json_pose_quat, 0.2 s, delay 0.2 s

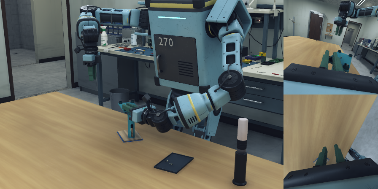R 366 -289 231, 0 0 -100, -86 -50 0, 24. L 422 23 161, 0 -100 8, -100 0 0, 13. Base. Camera 1469 1200 650, -67 -69 -27, -72 70 -1
{"right": {"position": [0.366, -0.289, 0.231], "rotation": [0.001, 0.867, -0.498, -0.002], "gripper": 0.024}, "left": {"position": [0.422, 0.023, 0.161], "rotation": [0.519, 0.479, -0.478, 0.522], "gripper": 0.013}, "base": [0.000, 0.000, 0.000]}

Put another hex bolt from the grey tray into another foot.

{"left": {"position": [0.422, 0.038, 0.178], "rotation": [0.519, 0.478, -0.478, 0.522]}}
